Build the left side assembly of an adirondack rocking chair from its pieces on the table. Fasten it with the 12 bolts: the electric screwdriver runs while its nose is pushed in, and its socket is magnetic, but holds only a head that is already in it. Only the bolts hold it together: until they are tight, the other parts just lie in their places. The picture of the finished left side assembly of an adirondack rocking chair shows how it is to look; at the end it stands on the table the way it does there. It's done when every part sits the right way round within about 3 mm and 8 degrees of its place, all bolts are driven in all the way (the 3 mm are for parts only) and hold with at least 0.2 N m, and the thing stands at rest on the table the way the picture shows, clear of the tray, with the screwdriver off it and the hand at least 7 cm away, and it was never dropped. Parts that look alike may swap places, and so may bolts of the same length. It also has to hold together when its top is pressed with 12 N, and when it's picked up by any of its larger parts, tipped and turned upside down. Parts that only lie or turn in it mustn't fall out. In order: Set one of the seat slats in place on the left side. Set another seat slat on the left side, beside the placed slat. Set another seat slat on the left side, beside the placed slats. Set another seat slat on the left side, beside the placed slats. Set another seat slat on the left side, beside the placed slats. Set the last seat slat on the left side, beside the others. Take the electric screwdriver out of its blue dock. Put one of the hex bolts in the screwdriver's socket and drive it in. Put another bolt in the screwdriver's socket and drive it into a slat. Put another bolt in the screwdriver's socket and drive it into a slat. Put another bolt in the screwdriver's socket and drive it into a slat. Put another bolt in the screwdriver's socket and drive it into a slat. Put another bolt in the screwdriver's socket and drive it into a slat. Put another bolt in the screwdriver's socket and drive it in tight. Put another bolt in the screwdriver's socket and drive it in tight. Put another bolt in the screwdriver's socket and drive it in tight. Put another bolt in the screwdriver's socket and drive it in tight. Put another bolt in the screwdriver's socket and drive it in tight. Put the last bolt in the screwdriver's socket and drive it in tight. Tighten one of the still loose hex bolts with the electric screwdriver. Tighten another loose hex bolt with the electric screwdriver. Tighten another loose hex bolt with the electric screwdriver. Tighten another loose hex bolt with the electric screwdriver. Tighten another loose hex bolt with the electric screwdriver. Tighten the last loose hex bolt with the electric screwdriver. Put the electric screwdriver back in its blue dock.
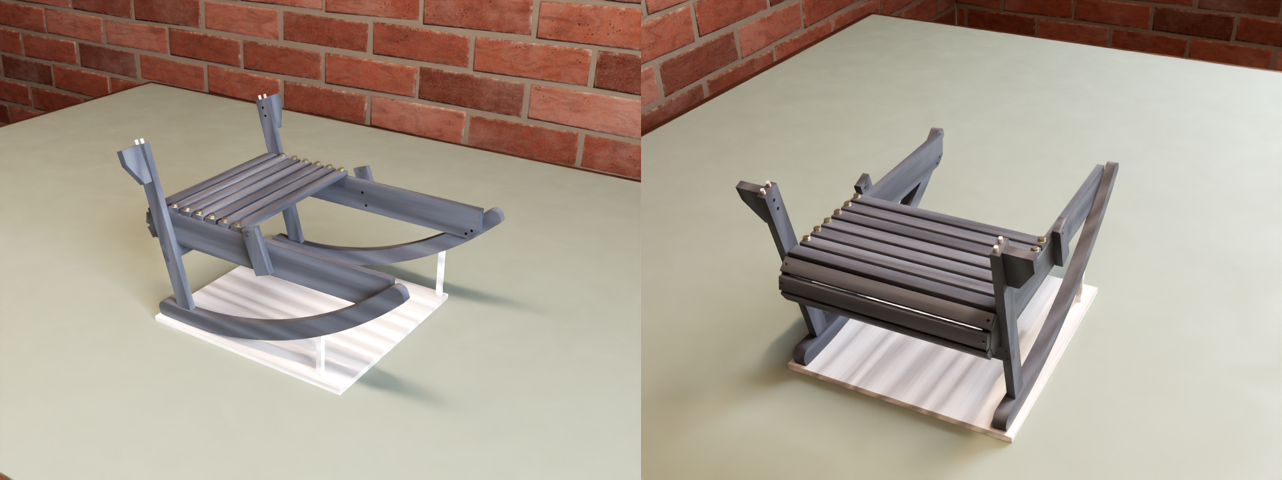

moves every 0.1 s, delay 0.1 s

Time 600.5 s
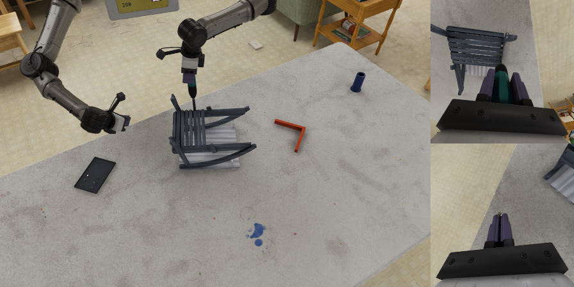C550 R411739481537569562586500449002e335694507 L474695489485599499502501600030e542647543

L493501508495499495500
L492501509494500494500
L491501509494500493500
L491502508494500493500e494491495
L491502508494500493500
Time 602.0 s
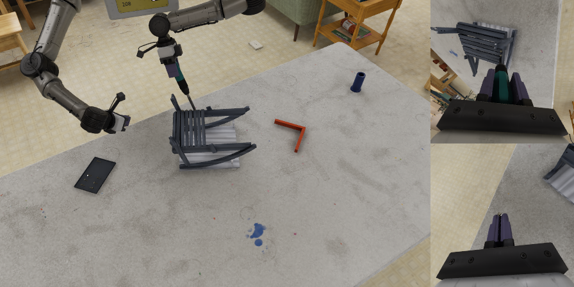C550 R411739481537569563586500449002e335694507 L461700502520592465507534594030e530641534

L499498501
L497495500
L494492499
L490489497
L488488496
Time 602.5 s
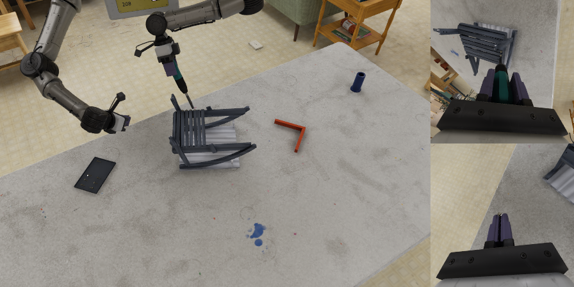C550 R411739481537569563586500449002e335694507 L458698502521591465508534594030e527640532

L490490496
L493494496499500500500
hold
L499498500
hold
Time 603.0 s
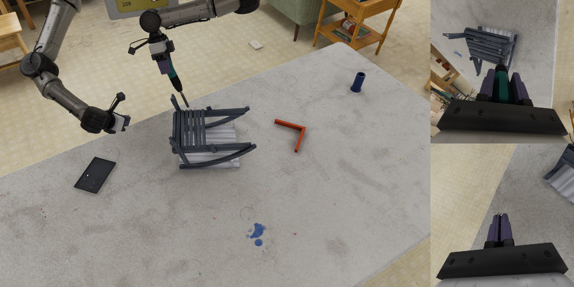C550 R411739481537569563586500449002e335694507 L455695501520591465508535593030e524639531

L500499500
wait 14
L500498500
L498494501500502500500
L496487502500504500500
L494479502500506500500
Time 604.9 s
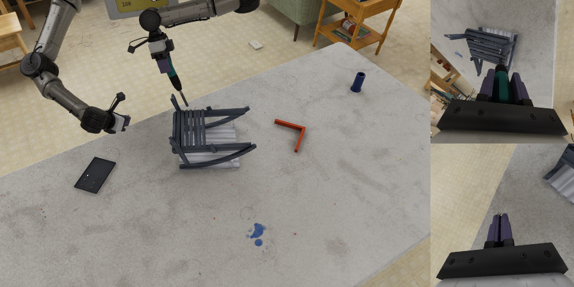C550 R411739481537569563586500449002e335694507 L454693501519591464511534593030e524637531

L491471503500508501500e499480503
L487463505501512501500
L483459507501515501500
L480463508501519502500
L477470507502522503500
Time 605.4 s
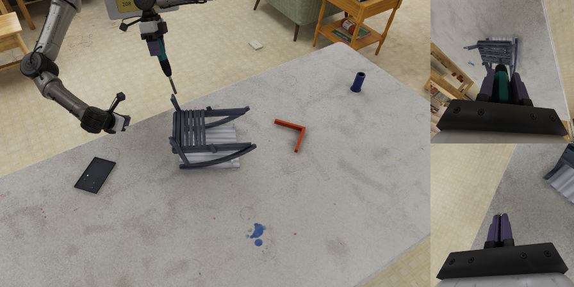C550 R411739481537569563586500449002e335694507 L446674505507592463533533588030e523627533

L475478505502524503500
L475486503502525503500
L475497501502525504500
L475508500501524504500
L477519499501522503500
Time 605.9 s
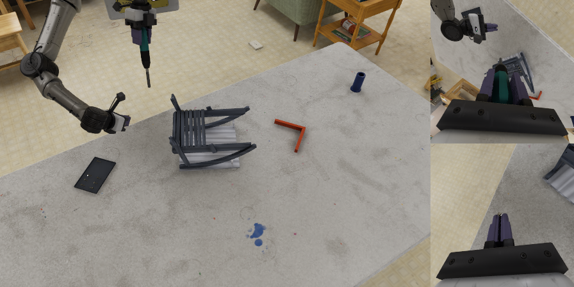C550 R411739481537569563586500449002e335694507 L432670506484594469567534566030e520629531

L479526498501520502500
L481534496501517502500
L484537495501513502500
L489534495501509501500e494522495
L492527495500506501500
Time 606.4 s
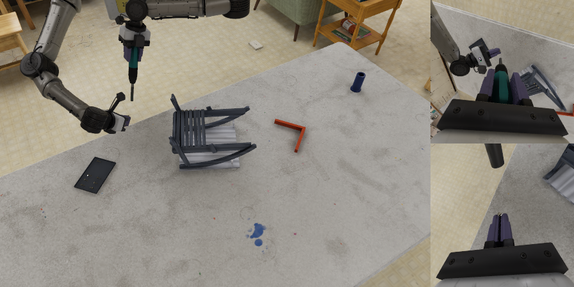C550 R411739481537569563586500449002e335694507 L422687504473594477582535545030e516643526

L495519495500503501500
L497511496500501500500
L499505498
hold
hold
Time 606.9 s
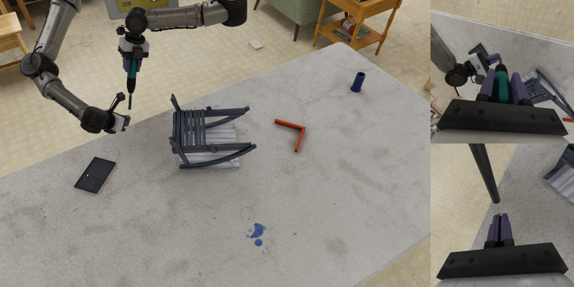C550 R411739481537569563586500449002e335694507 L421694503472594479584535542030e515647526

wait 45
L500500500
L499502499500500501500
L498504497
L497506496500499501500
L496508495
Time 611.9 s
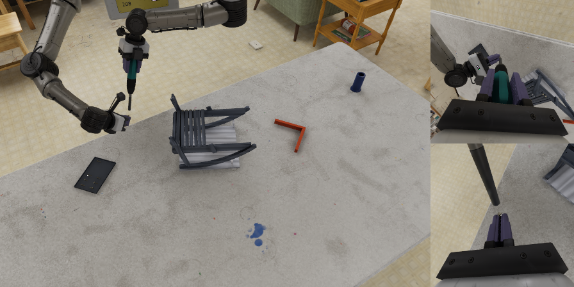C550 R411739481537569563586500449002e335694507 L420695502471593479583536543030e514649525

L496508496500499500500
R500499500 L497505497500499500500
L499503498
L500501499
L500500499
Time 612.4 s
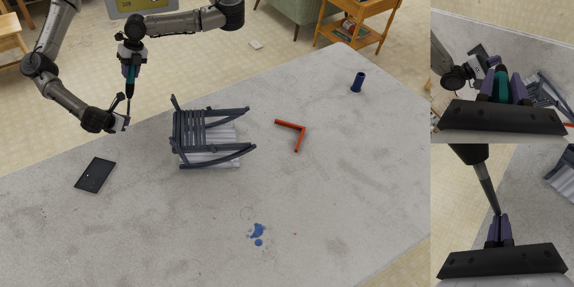C550 R411739481537569563586500449002e335694507 L419699500471593479582536544030e512651525

hold
L500500499
L501500499
hold
L501500500
hold
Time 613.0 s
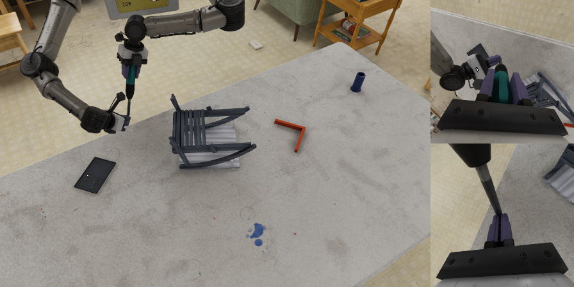C550 R411739481537569562586500449002e335694507 L419699500471593479582536544030e513651525

L500501500
L499500500
hold
L500499499
L501499499500500501500
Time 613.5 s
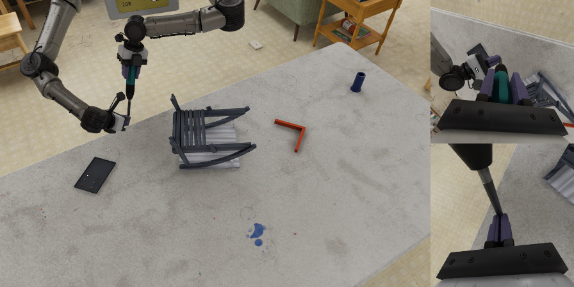C550 R411739482537569563586500449002e335694507 L419699500471593479582536544030e512651525

hold
L500499500
hold
hold
hold
hold
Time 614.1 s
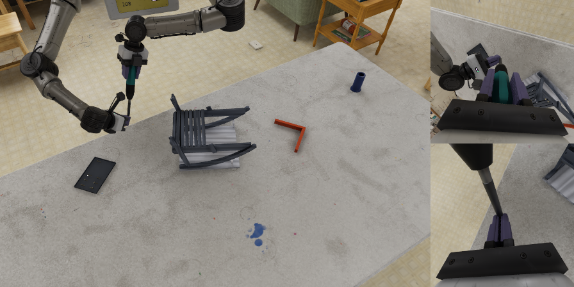C550 R411739481537569563586500449002e335694507 L419699500471593479582536544030e513651525

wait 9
R500501500500500500514
hold
hold
hold
hold
hold
hold
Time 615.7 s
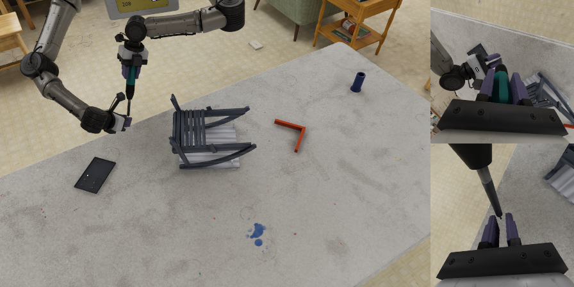C550 R411739482537569563586500449016e335694507 L419699500471593479582536544030e513651525

hold
hold
hold
hold
hold
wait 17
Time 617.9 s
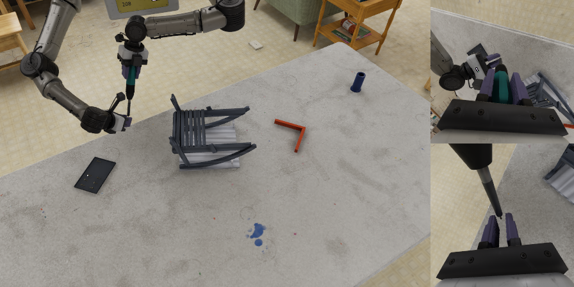C550 R411739482537569563586500449016e335694507 L419699500471593479582536544030e513651525

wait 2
R500499499 L500498500
R499498497 L500496501
R497497494500499500500 L501494502
R494495491499498500497 L503492502500499500500
R491496488496495499500 L508490500501497500500
